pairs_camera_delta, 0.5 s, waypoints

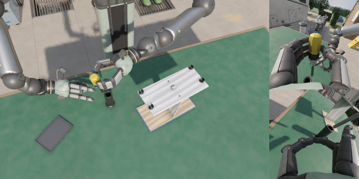R -220 -11 893, 89 0 45, 41 40 -82, 0, tips 0 -9 128, 23 86 142, 0 5 130, -23 86 142. L -138 -38 712, -80 57 -18, -60 -76 24, 26, tips 0 24 145, 23 -20 146, 0 -20 146, -23 -20 147. Base. Camera 1634, 2 -49 -87

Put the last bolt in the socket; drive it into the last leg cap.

R: position x=+36 y=+21 z=-8 rotation rx=+25.1 ry=+23.0 rz=+11.0 thumb thumb_x=+0 thumb_y=+5 thumb_z=-3 index index_x=+0 index_y=+2 index_z=-2 middle middle_x=+0 middle_y=-6 middle_z=-4 ring ring_x=+0 ring_y=+2 ring_z=-2 | L: position x=+0 y=+0 z=+0 grip=-15 thumb thumb_x=+0 thumb_y=-25 thumb_z=-11 index index_x=+0 index_y=+12 index_z=-4 middle middle_x=+0 middle_y=+13 middle_z=-4 ring ring_x=+0 ring_y=+15 ring_z=-5 | base forward=+0 left=+0 turn_left=+0.0
